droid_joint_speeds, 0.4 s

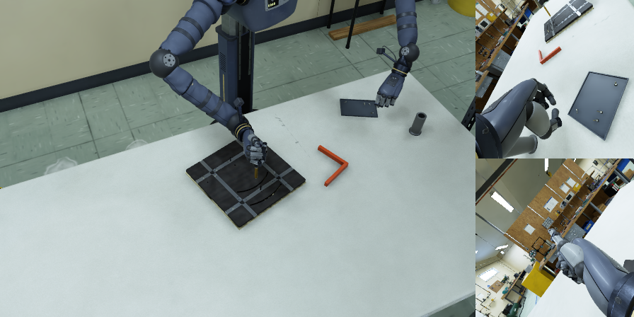R joints 53 72 -98 101 123 68 46, 575 -411 245, 91 41 10, 39 -91 11, 0, tips 64 96 80, 22 34 63, 5 30 59, -12 27 53, -27 39 71. L joints 83 41 -120 77 -43 34 107, 555 185 72, 0 0 -100, -23 97 0, 1, tips 17 -35 107, 18 -58 108, 6 -43 74, -10 -40 66, -21 -39 59. Torso joints 739. Base. Camera 1246 -1119 1369, -49 41 -77, 64 77 0

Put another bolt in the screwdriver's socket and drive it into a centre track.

[-0.12, 0.02, 0.07, -0.39, -0.06, 0.08, 0.21, 1.00, 0.000, 0.000, 0.000, 0.000, 0.000, 0.000, 0.000, 0.000, 0.000, 0.000, 0.000, 0.000, 0.000, 0.000, 0.000, 0.00, 0.00, 0.00, 0.00, 0.00, 0.00, 0.00, 0.99, 0.000, 0.000, 0.000, 0.000, 0.000, 0.000, 0.000, 0.000, 0.000, 0.000, 0.000, 0.000, 0.000, 0.000, 0.000, 0.000, 0.000, 0.000, 0.000]
